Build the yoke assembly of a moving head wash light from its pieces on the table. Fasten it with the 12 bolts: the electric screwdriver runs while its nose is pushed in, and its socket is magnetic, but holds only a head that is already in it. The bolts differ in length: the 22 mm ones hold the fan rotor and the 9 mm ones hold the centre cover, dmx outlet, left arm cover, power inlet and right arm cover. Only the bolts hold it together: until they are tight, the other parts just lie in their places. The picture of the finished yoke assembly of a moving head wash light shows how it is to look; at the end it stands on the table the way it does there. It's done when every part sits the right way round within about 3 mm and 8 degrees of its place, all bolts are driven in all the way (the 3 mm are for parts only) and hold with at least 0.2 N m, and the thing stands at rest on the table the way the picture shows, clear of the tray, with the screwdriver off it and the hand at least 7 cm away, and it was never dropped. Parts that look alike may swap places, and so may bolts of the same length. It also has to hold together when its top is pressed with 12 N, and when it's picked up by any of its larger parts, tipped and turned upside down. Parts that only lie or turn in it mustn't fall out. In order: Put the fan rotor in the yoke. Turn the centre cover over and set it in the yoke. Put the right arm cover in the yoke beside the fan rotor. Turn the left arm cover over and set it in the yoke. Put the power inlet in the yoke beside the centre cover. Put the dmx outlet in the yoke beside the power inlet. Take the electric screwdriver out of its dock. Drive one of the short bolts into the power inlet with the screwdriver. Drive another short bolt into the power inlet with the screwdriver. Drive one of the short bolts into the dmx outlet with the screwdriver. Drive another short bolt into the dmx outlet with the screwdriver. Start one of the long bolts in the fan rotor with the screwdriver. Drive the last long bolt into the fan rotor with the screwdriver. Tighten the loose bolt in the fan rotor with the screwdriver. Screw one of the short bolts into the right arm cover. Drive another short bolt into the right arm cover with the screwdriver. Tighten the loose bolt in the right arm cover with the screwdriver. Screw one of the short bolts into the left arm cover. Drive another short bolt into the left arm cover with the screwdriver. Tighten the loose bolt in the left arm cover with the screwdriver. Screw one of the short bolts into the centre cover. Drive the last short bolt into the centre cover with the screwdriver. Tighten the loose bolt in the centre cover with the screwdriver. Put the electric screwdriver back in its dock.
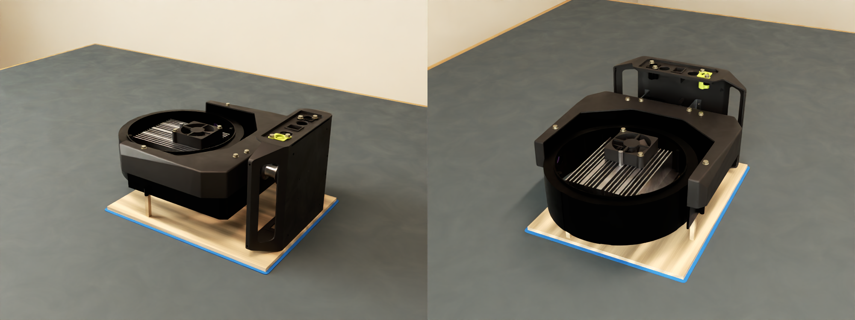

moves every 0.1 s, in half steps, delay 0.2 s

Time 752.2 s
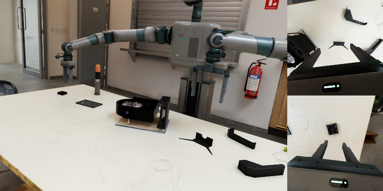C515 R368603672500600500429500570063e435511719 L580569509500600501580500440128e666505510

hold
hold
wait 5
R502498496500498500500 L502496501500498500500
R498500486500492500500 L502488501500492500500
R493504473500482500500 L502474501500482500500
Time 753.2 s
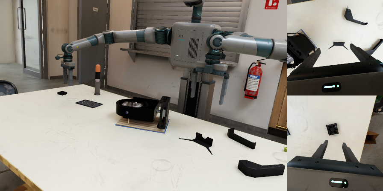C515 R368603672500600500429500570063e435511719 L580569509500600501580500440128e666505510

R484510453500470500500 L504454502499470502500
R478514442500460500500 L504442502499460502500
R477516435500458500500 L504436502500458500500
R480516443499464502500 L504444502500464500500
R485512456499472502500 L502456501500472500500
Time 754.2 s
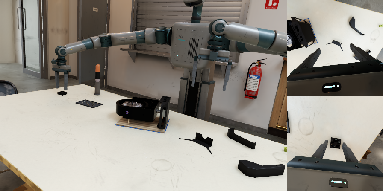C515 R362608656500600500409500542063e432517700 L581554510500600501596500471128e665499510

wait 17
R503500503
R501506507500498500500
R501516512
R502526514
R504532515500498500500
R503532512
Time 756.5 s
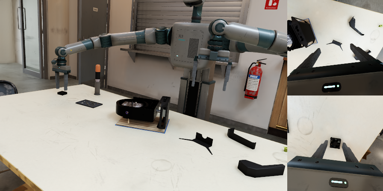C515 R361610658500600500409500541063e432519700 L581554510500600501596500471128e665499510

R501526507
R501520503
R502512501
R502506501
hold
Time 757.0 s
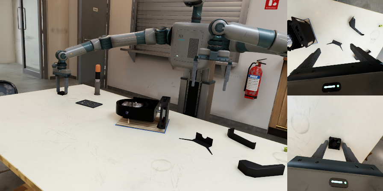C515 R361616659500600500409500541063e432522699 L581554510500600501596500471128e665499510

R502498501499500502460
R502496501500500500460
R502496501500500500460
R503496499500500500490
R503496499499500502490
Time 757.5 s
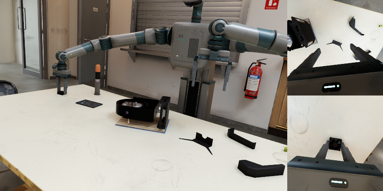C515 R361617660500600500409500541049e432522698 L581554510500600501596500470128e665499510

R502496501499500502490
hold
hold
hold
hold
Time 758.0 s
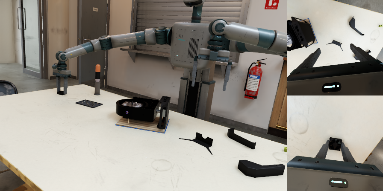C515 R361617659500600499409500541049e432522699 L581554510500600501596500470128e665499510

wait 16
R504494502 L502502501500498500460
R502482501 L501512498500492500460
R503464499 L500528496500482500460
R506440496500498500500 L499554493500466500460
R518428490500494500500 L498582490500452500460
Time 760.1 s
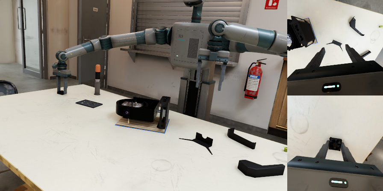C515 R361615659500600499409500541049e432521700 L580556509500600501597500474070e665500510

R535426481501488498500 L497606488500438500469e494542499
R555430466501482498500 L496618485499430502500
R575432451501474498500 L494624484499426502500
R586432440500468500500 L492624483499426502500
R593430430498464499500 L493616486499428502500
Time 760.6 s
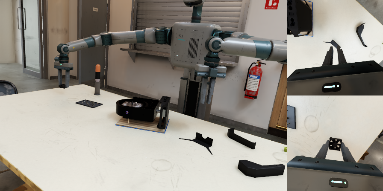C515 R368601654500600500405500532049e432513708 L579577507500600501598500518017e664508510

R595430427499462497500 L496604489499434502500
R596432425499462497500 L499588493499446502500
R598438426501462498500e494480484 L502572495499456502500
R600446425501462498500 L502552496497470501500
R603454424501462498500 L503534497498480499500
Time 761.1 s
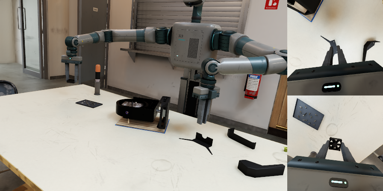C515 R388587639499600500400499505049e433508712 L577599504499600501581500559017e662519511

R605462425499462497500 L501518498
R605468423499462497500 L501506498500496500500
R606480421499462497500
R609488420501462498500
R610494418501462498500e489502431
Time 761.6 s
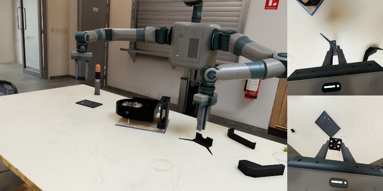C515 R409579623500600500403500478049e431507706 L577604504500600501575500566017e661521511

R611496416500462500500
R612498419498462499500
R613500422498462499500
R612498423499462497500
R613496422501462498500
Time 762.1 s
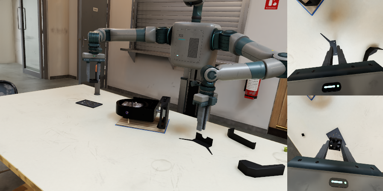C515 R432579605500600500412500452049e430508691 L577604504500600501575500566017e661521511

R612496419500462500500e504506394
R613498415500462500500
R612498413498462499500
R611496410498462499500 L501498503
R610494412498462499500
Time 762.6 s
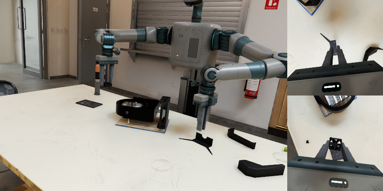C515 R455579588500600500429500429049e431510669 L578604503500600501575500566017e661521511

R611494414500462500500e534502377
R611496416500462500500
R612498419498462499500
R611498421498462499500
R607500424498464499500
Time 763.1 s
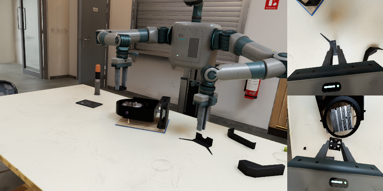C515 R476578571500600501449501414049e436510649 L577604504500600501575500566017e661521511

R597502428498466499500
R584510437498470499500
R564520452498476499500
R545530468498484499500
R525532485498490499500
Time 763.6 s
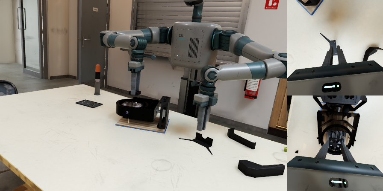C515 R498580554500600500474501403049e449512624 L578604503500600501575500566017e661521511

R511526494
R504516502
hold
hold
hold
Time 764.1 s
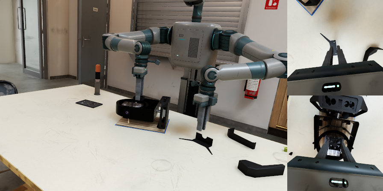C515 R502585552501600500478500402049e451515621 L578604504500600501575500566017e661521511

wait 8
R498508505502500501500
R496520509
R494530513504500500500
R492534512
R492534507
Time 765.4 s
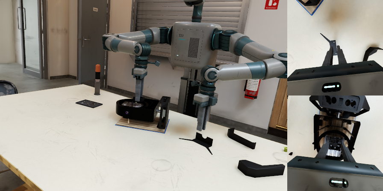C515 R501588552501600501478501402049e451517621 L578604504500600501575500566017e661521511

R495530506
R497520503
hold
hold
hold
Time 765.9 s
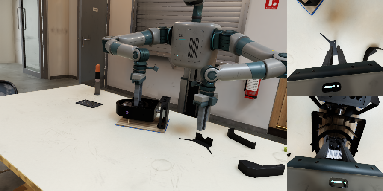C515 R500594553501600502478502402049e452520622 L578604504500600501575500566017e661521511

hold
hold
R500498504
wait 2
R498500504
hold
R497502503
hold
R498502504
R498504504
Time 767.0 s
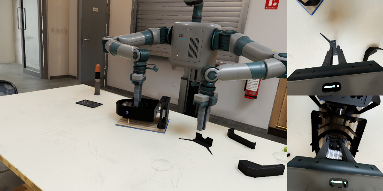C515 R500594553501600502478502402049e451520622 L578604504500600501575500566017e661521511

hold
R499498502
hold
hold
hold
R500498504
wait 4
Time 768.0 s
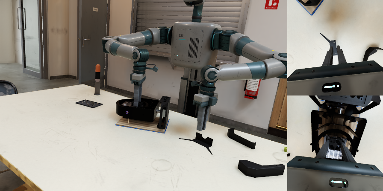C515 R500594553501600502478502402049e451520622 L578604504500600501575500566017e661521511

hold
hold
hold
hold
hold
R502498501
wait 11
R501498503502500501514
R501498503502500501508
hold
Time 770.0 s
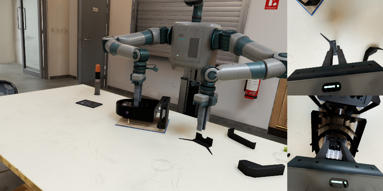C515 R500594553501600502478502402049e452520622 L578604504500600501575500566017e661521511

hold
R498498504
hold
hold
hold
hold
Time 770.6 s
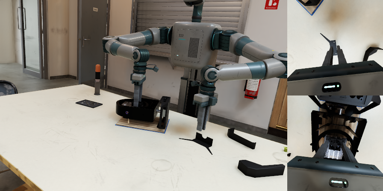C515 R500594553500600503478503402057e452520622 L578604504500600501575500566017e661521511

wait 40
L500500504
L499508508498500499500
L497518512
L496528514496500498500
L499534513
L500538509
L501538503
L501532503
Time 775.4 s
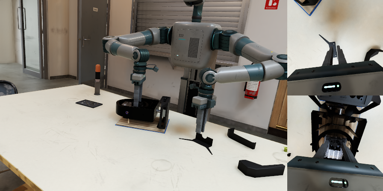C515 R500594553500600503478503402057e452520622 L577609505500600499575500566017e660524512

L502524501
hold
hold
L498498504
L498498504500500500483
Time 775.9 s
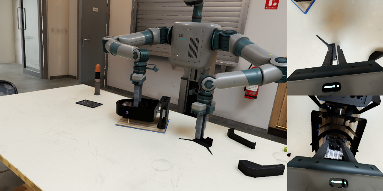C515 R500594553500600503478503402057e452520622 L578615505500600499575500566017e659526512

hold
hold
hold
hold
hold
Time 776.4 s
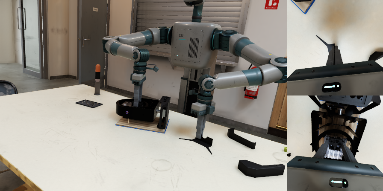C515 R500594553500600503478503402057e452520622 L577615505500600500575500566001e659526512

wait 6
R501490503 L502488501
R502478501 L502474501
R502458501498500499500 L499452502500498500500
R503440499496498498500 L496434505501496503500
R509434495491494491500 L488422508508492512500
R519436487487488481500 L479416512516486523500
R533442476477482468500 L467414516525478536500
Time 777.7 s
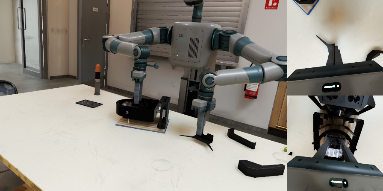C515 R500587553501600502479502402057e451516622 L577608506499600500574500567001e661522512

R547444464472474456500 L455408517533470544500
R554446459463472450500 L449404521537466550500
R557444456460470447540 L447398524540466551500e559484520
R556440455456470447540 L447398524545468551500
R556438453453472448538 L444396521547468550500
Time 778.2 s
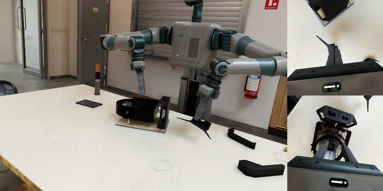C515 R509575546528595486493487401057e446520630 L569589509471594517560504580001e673518515

R555436452449474448500 L445398519550470549500
R555436452448476450500 L447398520553472548500
R553434456445478451500 L452394522554476546500
R555430457445480453500 L456390524556478545500
R553430460442484454500 L456386524558480546500
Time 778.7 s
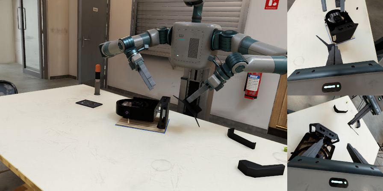C515 R520562536564569466502455411104e447534637 L558567513436568536541491591001e682518519

R550430461441486456500 L456388524559484544500
R547434464443490456500 L457394518558486542500
R542438466446492460500 L460404515555490538500e487540505
R535446472452494465500 L466418511549492533500
R528452477460496471500 L471432511540494529500
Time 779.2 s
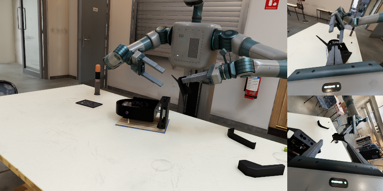C515 R530549528583533455493426433104e454550638 L550546516417531545536468588001e684523521

R520464485471498478500 L478450510529496522500
R515474491481498485500 L485464509519498515500
R508486497489498491500 L492478507512498508500
hold
R501496503
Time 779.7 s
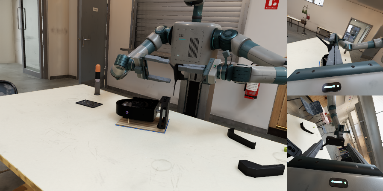C515 R535540523588502453478413456104e467565635 L545533517411501546540451577001e682530522

hold
R501498503
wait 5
R501498503
R507498499
R513498495
